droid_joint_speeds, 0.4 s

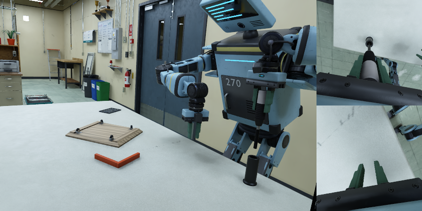R joints 96 15 -96 102 -106 84 -161, 397 -5 81, -1 0 -100, -94 34 1, 26. L joints 127 67 -96 126 100 -93 59, 387 298 276, -1 0 -100, 0 -100 0, 31. Torso joints 448. Base. Camera 1096 736 419, -54 -81 -20, -84 54 6

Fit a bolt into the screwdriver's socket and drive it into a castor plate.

[0.00, 0.12, 0.08, 0.20, 0.01, 0.10, 0.65, 0.22, 0.00, 0.00, 0.00, 0.00, 0.00, 0.00, 0.00, 1.00, 0.000, 0.000, 0.000, 0.000]
